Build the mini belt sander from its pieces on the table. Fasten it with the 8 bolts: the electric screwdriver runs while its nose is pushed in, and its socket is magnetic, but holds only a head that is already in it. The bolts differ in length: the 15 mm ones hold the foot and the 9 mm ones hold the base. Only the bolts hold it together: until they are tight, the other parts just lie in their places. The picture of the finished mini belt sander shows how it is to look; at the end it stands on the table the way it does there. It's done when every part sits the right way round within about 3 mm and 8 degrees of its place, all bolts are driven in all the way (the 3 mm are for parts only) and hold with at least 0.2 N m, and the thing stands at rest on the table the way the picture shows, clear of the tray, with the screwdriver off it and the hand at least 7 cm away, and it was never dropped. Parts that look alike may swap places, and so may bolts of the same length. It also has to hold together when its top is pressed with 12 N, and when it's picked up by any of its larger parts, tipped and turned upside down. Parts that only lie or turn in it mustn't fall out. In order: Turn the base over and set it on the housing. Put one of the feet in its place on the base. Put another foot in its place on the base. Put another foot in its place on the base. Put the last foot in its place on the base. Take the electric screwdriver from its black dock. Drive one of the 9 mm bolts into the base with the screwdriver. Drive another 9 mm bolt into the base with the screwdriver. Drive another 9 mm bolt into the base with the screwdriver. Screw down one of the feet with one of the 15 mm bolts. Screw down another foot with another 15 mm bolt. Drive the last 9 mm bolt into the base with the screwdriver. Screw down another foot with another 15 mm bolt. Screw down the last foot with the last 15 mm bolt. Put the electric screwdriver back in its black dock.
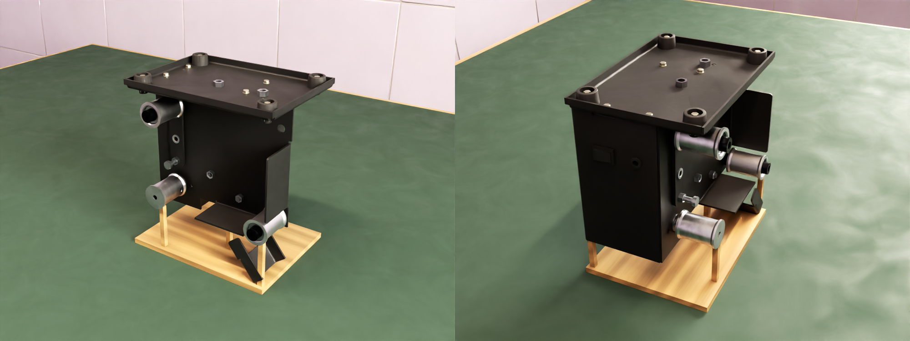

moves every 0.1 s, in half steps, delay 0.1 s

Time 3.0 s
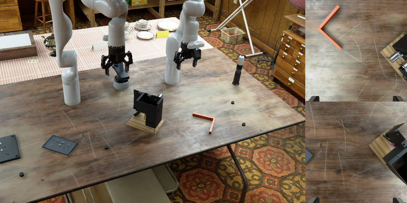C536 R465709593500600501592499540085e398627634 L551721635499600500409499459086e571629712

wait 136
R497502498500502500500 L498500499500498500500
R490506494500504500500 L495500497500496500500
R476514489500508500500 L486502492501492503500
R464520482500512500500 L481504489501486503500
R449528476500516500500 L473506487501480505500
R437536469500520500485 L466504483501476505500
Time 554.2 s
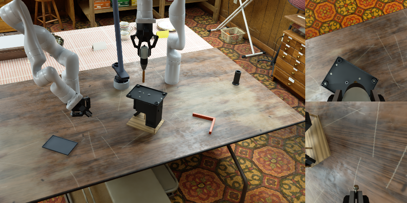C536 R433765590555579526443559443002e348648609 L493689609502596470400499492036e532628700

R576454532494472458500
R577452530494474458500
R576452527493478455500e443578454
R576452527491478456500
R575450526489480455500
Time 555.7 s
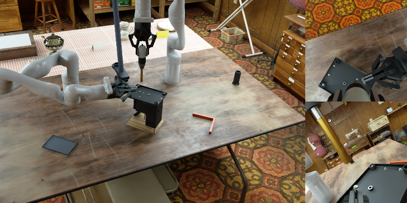C536 R487740610588513546535548419002e339714570 L492689609502596471400499493036e531628700

R521504512
R514502508
R509502505
hold
hold
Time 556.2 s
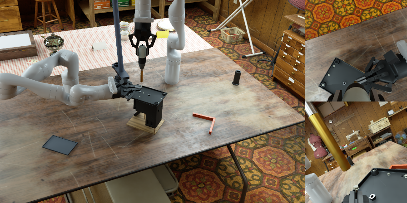C536 R491740612588512546535548420002e343716568 L492689609502596471400499493036e531628699

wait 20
L500500500
L501504503
L501510505
L500516509
L500520509
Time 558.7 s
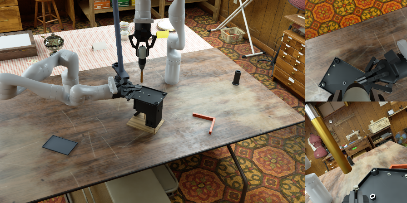C536 R491740612588512545535548420002e343716568 L492691610502596471400499493036e532628701

L499522506
L501516503
L500512500
L500508500
L500506500
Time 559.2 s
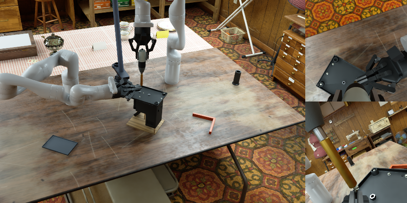C536 R491740612588512545535548420002e343716568 L492695610501595470400499493036e533628702

L503506499500500500500
R499496497498500499500 L502504497
R499496497493500496500
R499496497483500490500 L502504497
R501498498469500485500
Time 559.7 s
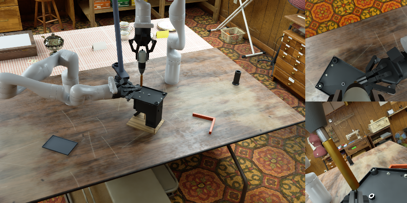C536 R491741612588513545535545418002e342716568 L492696610501595470400499493036e533628702

R502498497461500480500
R503498495456500480507
R501498494459500479500
R500498496467500481500 L500504500
R501500498483500486500 L500504500500494500500
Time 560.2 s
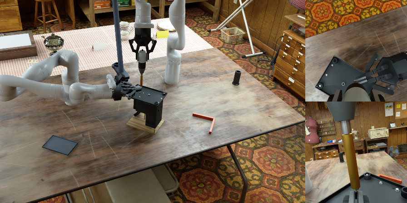C536 R491741611591513540540508409003e341721569 L492696610501596470400499493036e533628701

R501500498494500490500 L500502500498484499500
R503500499501500489500 L500504500499472497500
R502500501504500489500 L501504498501462498500
R502500501507500488500 L503506499500454500500
R500500500506500490500 L501506498500452500500
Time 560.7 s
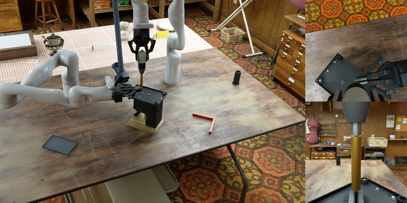C536 R492741611592505540540501408002e340734569 L493696610508596472404499471036e529629699

R499498502505500491500 L500506500500452500500
R501498503503500495500 L500506500500452500500
L500504500500452500500
L498504499501452498500
R500498500 L500504500500452500500
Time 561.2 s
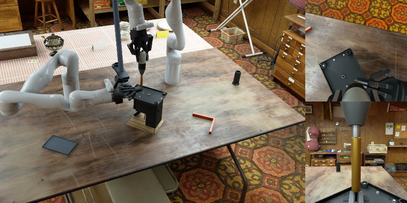C536 R492741611592500540540501408002e340740570 L493697609520595478426500433036e521633691

L499502502498458499500
L498502499500468500500
L501502498499480502500
L500504500499490502500
hold
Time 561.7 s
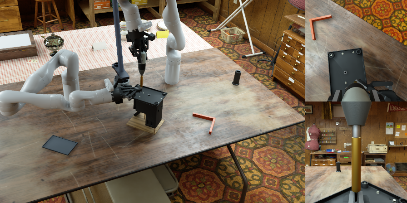C536 R492741611592500540540502408003e340740570 L494697609525595484448499415036e516636687

L498502499500500500500
hold
hold
hold
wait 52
R500498500501500498514
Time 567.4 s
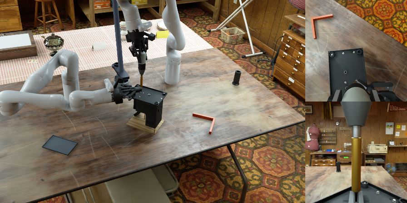C536 R492741611592500540540502408002e340741570 L494697609526595484449500414036e516636687

R500498500501500498511
hold
hold
hold
hold
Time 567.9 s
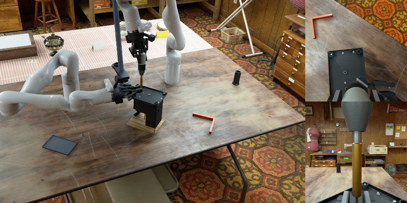C536 R492741611592499540540502408017e340741570 L494698609525595484449499414036e516636687

hold
R495500497
R487500495 L500496500
R475498488 L500494500
R468496484499500502500 L500490500
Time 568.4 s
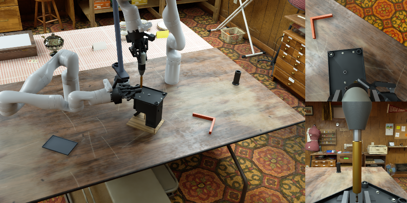C536 R489741610592499540540502408017e337741571 L494697609525595484448499414036e516636687

R459494479498500503500 L500488500500504500500
R453494478496500507517 L500488500500510500500
R452494475493500512500 L500490500500518500500
R455492474491500520500 L500492500500526500500
R458492476487498527500 L501496498500532500500
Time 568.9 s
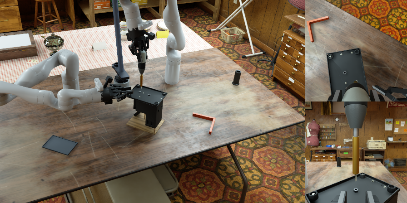C536 R478739604591509539540501408033e326727579 L494695609523595481438499421036e518634689

R463494476487498532500 L505498496500534500500
R465496476486500533500 L510500490500534500500e521486524
R464496475485500535500 L518504485499530502500
R464496475485500535500 L531510478500526500500
R464496475485498535500 L538512473500524500500
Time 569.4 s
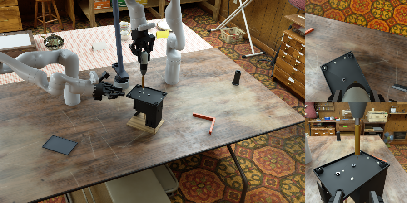C536 R467738597584540536539501408034e326690589 L497697606517595475419499442036e524631693

R466496474483498534500 L541516468500522500500
R465496473482498536500 L544514467499522502500
R464498475484500537500 L541514468499522502500
R462498474485500535500 L540512470500520500500
R462498474485500535500 L536512472500518500500
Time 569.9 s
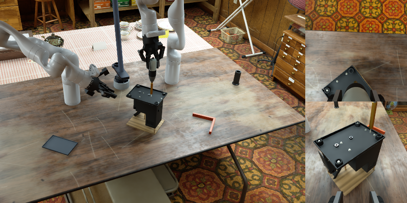C536 R457737590567568529539500408034e336662602 L508701598511595473409499459036e531631693

R465496473484500537500 L533512475500516500500
R465496476484498537500 L522506482500512500500
R464496475484498537500 L511500488
R463496472485500535500 L505500496498502499500
R464494475485500535500
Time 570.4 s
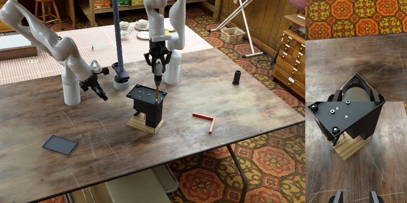C536 R447736584542589518540499408034e351645612 L513703594509595472406499467036e533631691

R462494474484500537500
R463494476484498537500
R464494475485500535500
R467494477487500532500
R474494481487500527500
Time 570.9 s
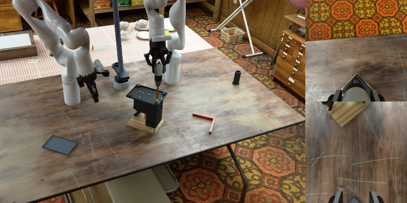C536 R438735577513599505540499408034e366636618 L513703594509595471405500467036e533631692

R478496485490500522500
R487498490494500515500
R491500492497500510500
hold
hold
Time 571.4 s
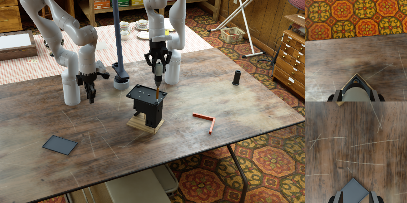C536 R434734574501600500540499408034e372634619 L513703594509595471405499467036e533631692

hold
hold
hold
hold
hold
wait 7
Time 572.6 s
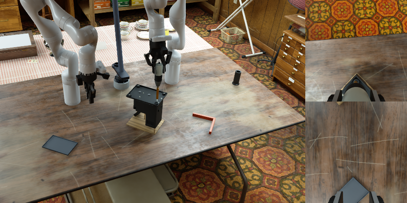C536 R434734574501600500540499408034e372634619 L513703594509595471405499467036e533631692

hold
hold
hold
hold
hold
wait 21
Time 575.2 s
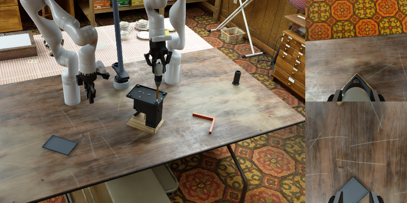C536 R434734574501600500540499408034e372634619 L513703594509595471405499467036e533631692

hold
hold
hold
hold
hold
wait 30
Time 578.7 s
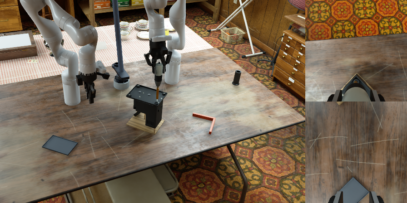C536 R434734574501600500540499408034e372634619 L513703594509595471405499467036e533631692

hold
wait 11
L499502502
L497506501
L497508501
L497508501
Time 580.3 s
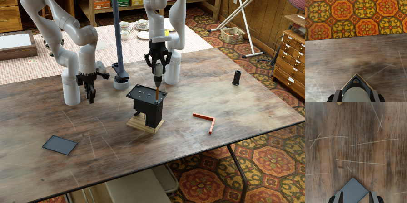C536 R434734574501600500540499408034e372634619 L513705594509595471405499467036e533631692

L499510502
L499510502
L499508502
L500506500
L500506500
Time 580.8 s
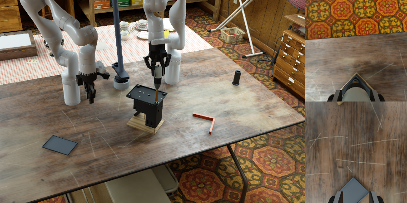C536 R434734574501600500540499408034e372634619 L512707594509595471405499467036e533631692

L500504500
L500504500
L500504500
hold
hold
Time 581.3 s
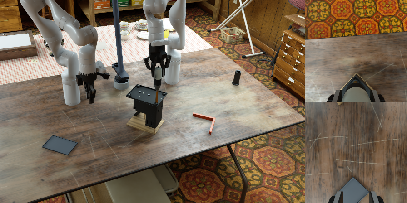C536 R434734574501600500540499408034e372634619 L512709594509595471405499467036e533631692

hold
hold
L500500500
hold
hold
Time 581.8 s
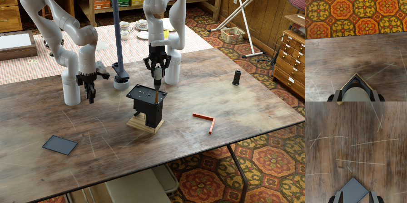C536 R434734574501600500540499408034e372634619 L512709594509595471405499467036e533631692

hold
hold
L500502500
L500504500
L500506500
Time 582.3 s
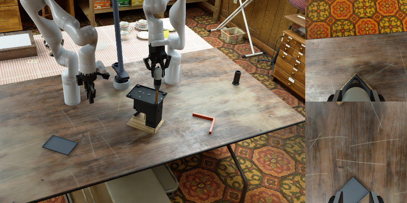C536 R434734574501600500540499408034e372634619 L512709594509595471405499467036e533631692

L500510500
L500512500
L500512500
hold
L500512500
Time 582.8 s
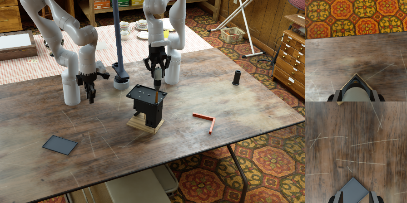C536 R434734574501600500540499408034e372634619 L512710594509595471405499467036e533631692

hold
hold
hold
hold
hold
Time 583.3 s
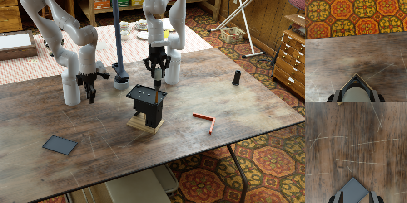C536 R434734574501600500540499408034e372634619 L512710594509595471405499467036e533631692

hold
hold
L500510500
hold
hold
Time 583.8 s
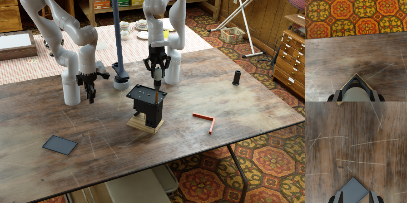C536 R434734574501600500540499408034e372634619 L512710594509595471405499467036e533631692

L500510500
hold
L500512500
hold
hold
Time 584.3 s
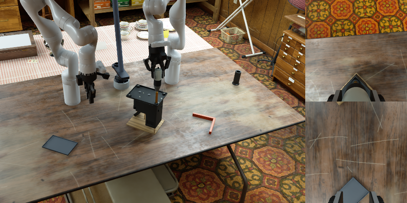C536 R434734574501600500540499408034e372634619 L512710594509595471406499467036e533631692

hold
hold
hold
hold
hold
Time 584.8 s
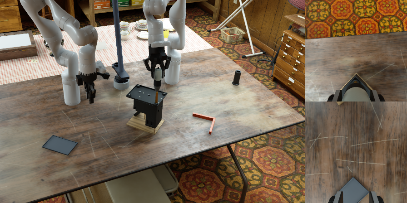C536 R434734574501600500540499408034e372634619 L512710594509595471406499467036e533631692

hold
hold
hold
hold
L500510500
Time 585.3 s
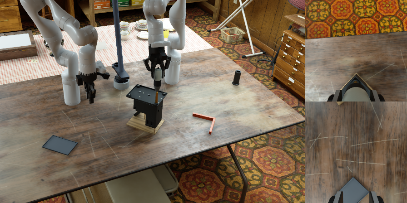C536 R434734574501600500540499408034e372634619 L512710594509595471406499467036e533631692

hold
hold
hold
L500510500
hold
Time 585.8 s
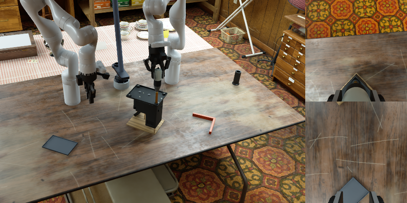C536 R434734574501600500540499408034e372634619 L512711594509595471406499467036e533631692

hold
L500510500
hold
L500510500
hold
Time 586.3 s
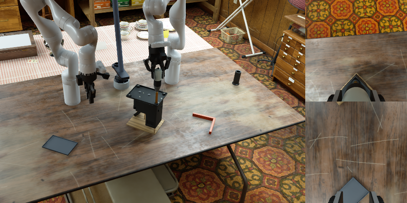C536 R434734574501600500540499408034e372634619 L512711594509595471406499467036e533631692

hold
L500512500
hold
hold
hold
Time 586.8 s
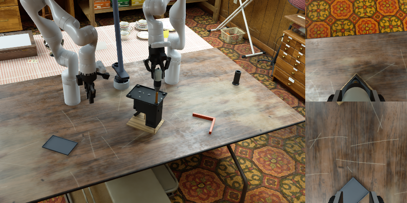C536 R434734574501600500540499408034e372634619 L512711594509595471406499467036e533631692

hold
hold
hold
hold
L498510499
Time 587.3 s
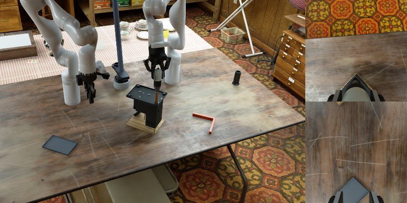C536 R434734574501600500540499408034e372634619 L512711594509595471406499467036e533631692

hold
hold
L500510500
hold
L500510500
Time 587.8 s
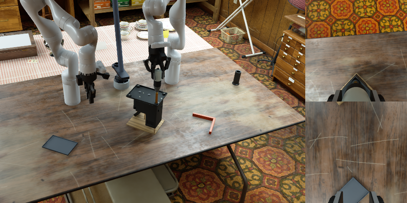C536 R434734574501600500540499408034e372634619 L512711594509595471406499467036e533631691

hold
hold
hold
hold
hold
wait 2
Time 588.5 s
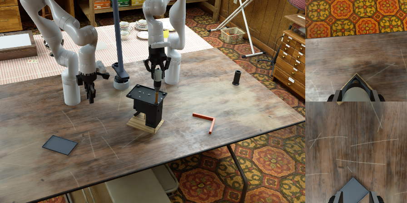C536 R434734574501600500540499408034e372634619 L512711594509595471406499467036e533631691

hold
hold
hold
hold
hold
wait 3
